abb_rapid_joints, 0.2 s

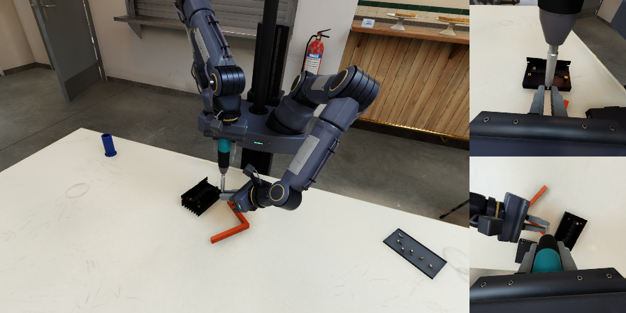R joints -32 43 0 89 -21 59 35, 460 19 987, 2 0 -100, 17 -99 0, 33. L joints 12 64 7 85 32 58 44, 467 32 846, -25 -82 -52, -95 30 0, 11. Torso joints 542. Base. Camera 1037 223 1420, -78 -24 -57, -33 94 6
T_ROB_R: MoveAbsJ [-32.0,43.3,0.2,88.9,-20.7,59.1,34.8], vmax, fine, tool0;
T_ROB_R: g_MoveTo 33.2;
T_ROB_L: MoveAbsJ [11.7,64.0,7.3,85.1,32.5,57.9,44.3], vmax, fine, tool0;
T_ROB_L: g_MoveTo 10.8;
Set_torso [541.8];
Set_base [0.0,0.0,0.0];

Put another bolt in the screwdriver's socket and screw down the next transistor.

T_ROB_R: MoveAbsJ [-32.1,43.2,0.2,88.9,-20.6,59.2,34.8], vmax, fine, tool0;
T_ROB_R: g_MoveTo 0.2;
T_ROB_L: MoveAbsJ [11.7,63.9,7.3,85.2,32.5,57.9,44.3], vmax, fine, tool0;
T_ROB_L: g_MoveTo 17.8;
Set_base [0.0,0.1,0.0];
